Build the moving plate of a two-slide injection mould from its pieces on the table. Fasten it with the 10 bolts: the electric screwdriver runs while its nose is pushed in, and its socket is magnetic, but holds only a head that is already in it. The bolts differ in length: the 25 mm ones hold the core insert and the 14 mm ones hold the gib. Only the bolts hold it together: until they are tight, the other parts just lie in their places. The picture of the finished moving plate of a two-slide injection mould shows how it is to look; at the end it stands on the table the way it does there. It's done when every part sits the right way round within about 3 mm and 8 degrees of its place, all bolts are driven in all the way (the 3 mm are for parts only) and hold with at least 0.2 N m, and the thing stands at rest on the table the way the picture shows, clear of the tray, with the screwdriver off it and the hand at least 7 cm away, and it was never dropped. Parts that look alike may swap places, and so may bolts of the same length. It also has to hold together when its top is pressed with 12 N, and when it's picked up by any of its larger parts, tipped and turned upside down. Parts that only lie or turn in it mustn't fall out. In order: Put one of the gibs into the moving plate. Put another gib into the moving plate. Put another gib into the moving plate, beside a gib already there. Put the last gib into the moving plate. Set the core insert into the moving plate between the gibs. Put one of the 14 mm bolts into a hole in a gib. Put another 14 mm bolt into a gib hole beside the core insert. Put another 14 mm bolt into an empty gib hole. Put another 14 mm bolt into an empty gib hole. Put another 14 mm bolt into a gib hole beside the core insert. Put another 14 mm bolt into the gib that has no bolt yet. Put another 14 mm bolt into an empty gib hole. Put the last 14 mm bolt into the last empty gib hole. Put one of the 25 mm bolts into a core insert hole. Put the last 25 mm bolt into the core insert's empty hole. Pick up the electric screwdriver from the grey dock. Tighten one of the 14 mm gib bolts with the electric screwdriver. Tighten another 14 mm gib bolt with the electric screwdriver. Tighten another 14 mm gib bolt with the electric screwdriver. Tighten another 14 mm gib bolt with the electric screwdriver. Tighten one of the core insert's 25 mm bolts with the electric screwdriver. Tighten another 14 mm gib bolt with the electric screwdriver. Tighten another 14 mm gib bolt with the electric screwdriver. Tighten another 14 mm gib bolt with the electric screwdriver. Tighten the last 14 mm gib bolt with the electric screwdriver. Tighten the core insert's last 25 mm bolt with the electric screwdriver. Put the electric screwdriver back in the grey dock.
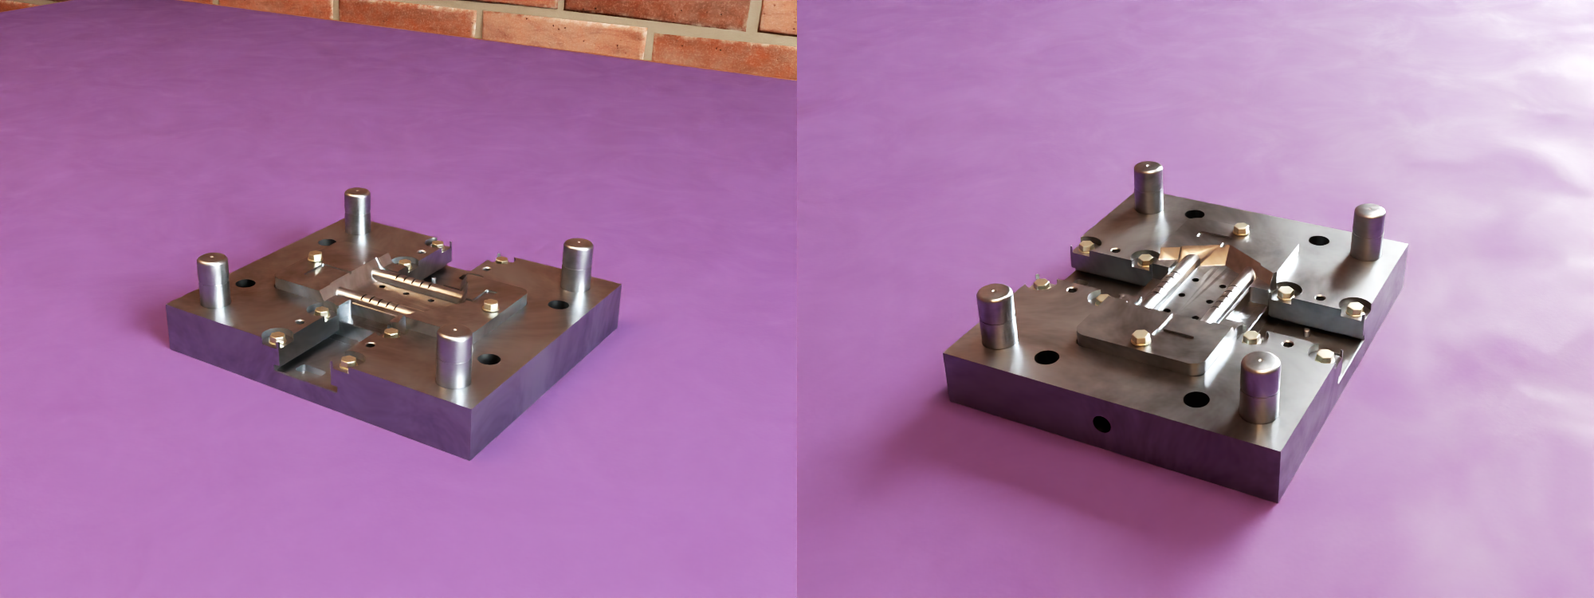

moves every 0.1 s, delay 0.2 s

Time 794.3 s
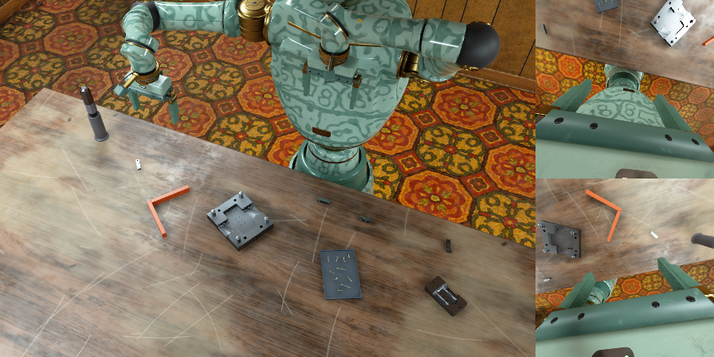C550 R418747512500600500409500542110e408714579 L532723496500600500409500541110e598660468

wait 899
L499501497500499500500
L495507485501496502500
L491517468502491503500e505523480
R501499500 L490530450502485504500e508536472
L493545437501481503500e512546469
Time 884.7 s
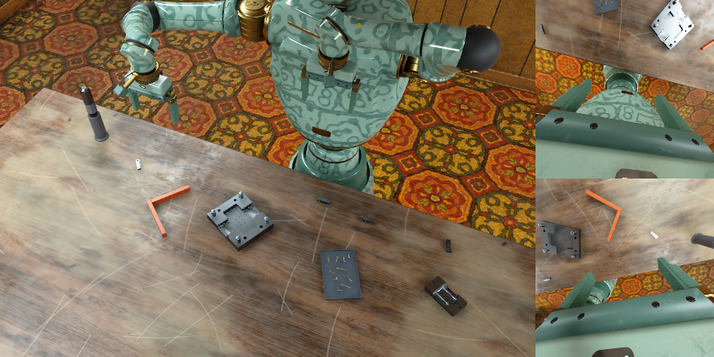C550 R418747512500600500409500542110e408714579 L531725492498600501407498537110e598662466

L501557432501479502500e515552471
L511566435500479499500e518554475
L520567445498480497500
L523560459497484496500e516541489
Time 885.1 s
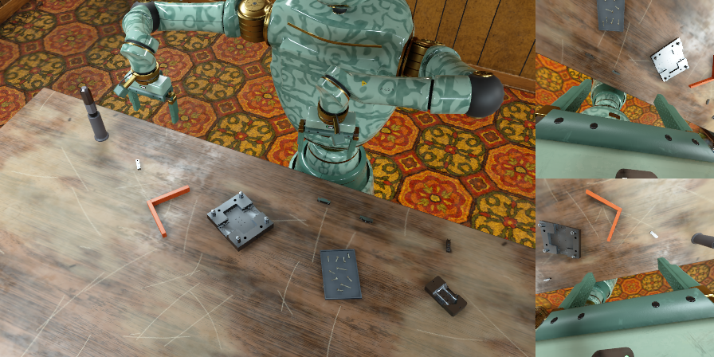C550 R418746512500600500409500542110e408714579 L531749462495600503400495506110e604686452

L519542474498490497500
L511522488498495498500
L504506497
hold
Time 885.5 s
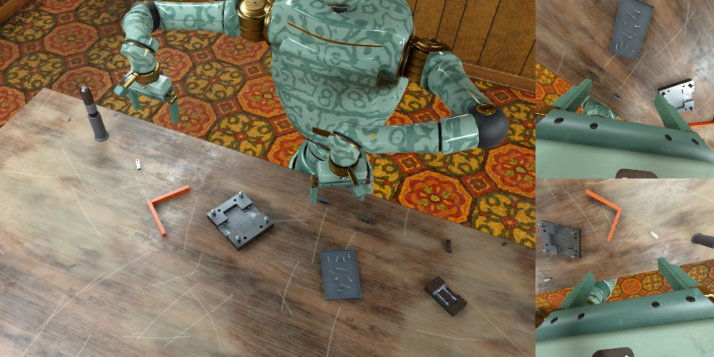C550 R418746512500600500409500542110e408714579 L539768450500600501400500490110e609698449

hold
L501500500
hold
hold
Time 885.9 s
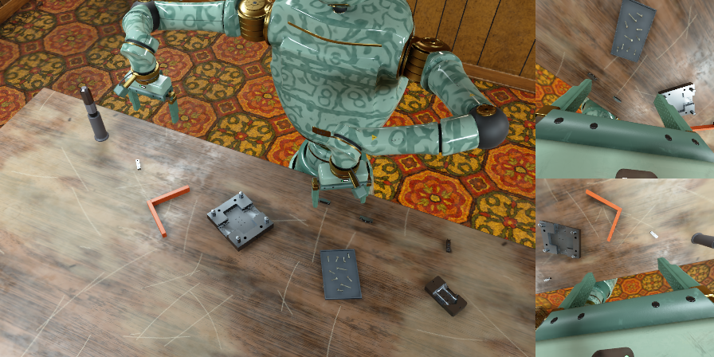C550 R418746512500600500409500542110e408714579 L539768450500600500401500490110e609698449

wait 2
L500499500
Re499504498 Le501504499
R500499501
R500499500e498507497
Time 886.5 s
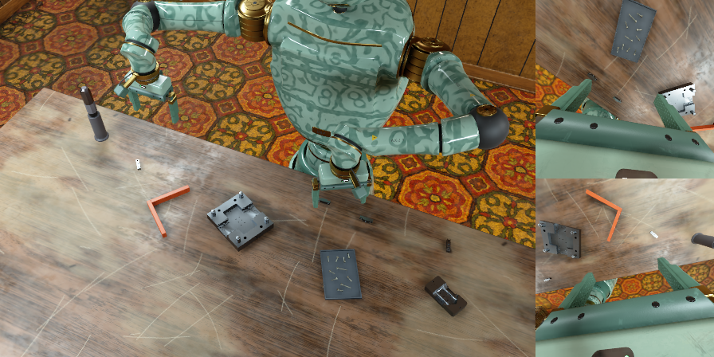C550 R418746512500600500409500542110e408714579 L539768450500600500401500490110e609698449

hold
Re498509496
hold
Re498509496
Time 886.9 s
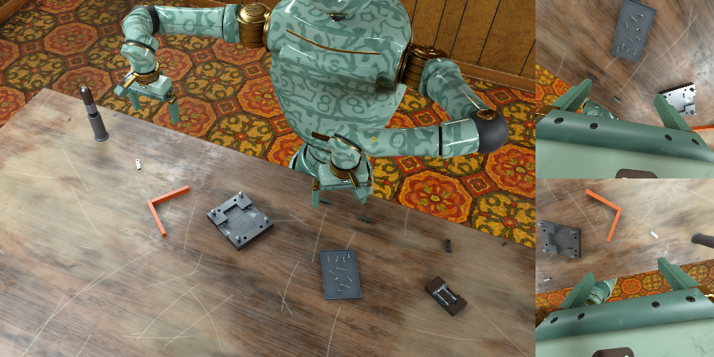C550 R418746512500600500409500542110e407717578 L539768450500600500401500490110e610701448

hold
Re498508496 Le501506498
hold
Le500506498
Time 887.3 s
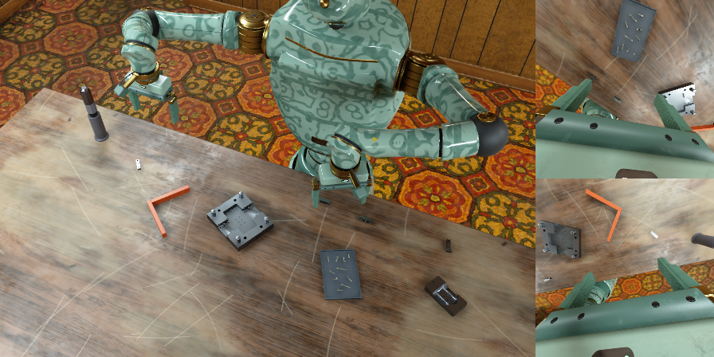C550 R418746512500600500409500542110e407720577 L539768450500600500401500490110e610702447

Re501494503
Le500506498
R500500501e501494503
hold
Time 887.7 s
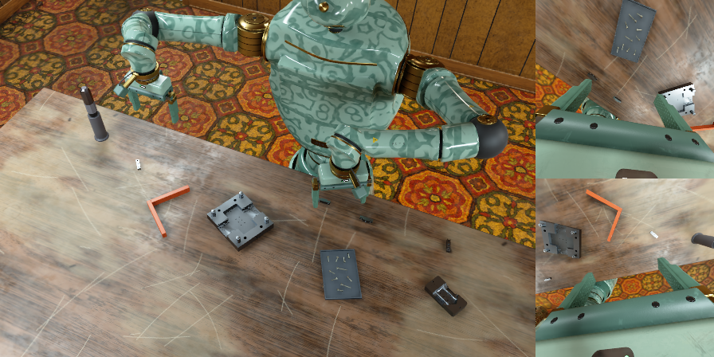C550 R418746512500600500409500542110e407720576 L539767450500600500401500490110e610704447

R500499500 L500499500e500502499
Re500499501
L500500500
hold
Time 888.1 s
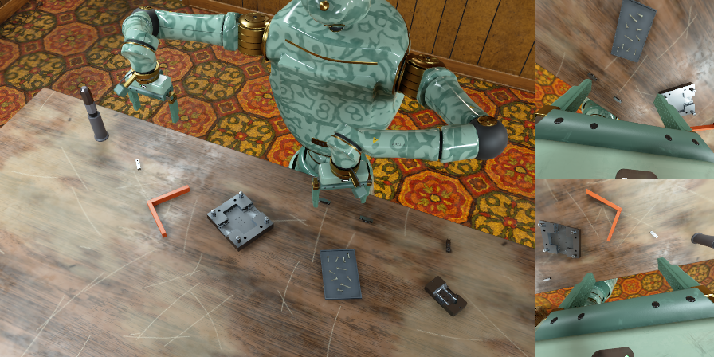C550 R418747512500600500409500542110e407719577 L540769450500600500401500490110e610705447

hold
hold
hold
hold
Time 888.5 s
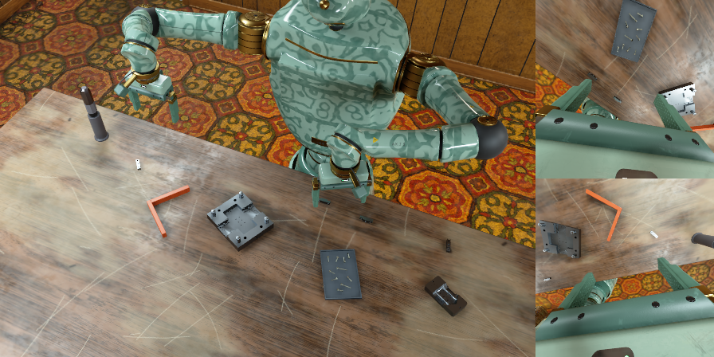C550 R418746512500600500409500542110e407718577 L539768450500600500401500490110e610705447

hold
hold
hold
hold
hold
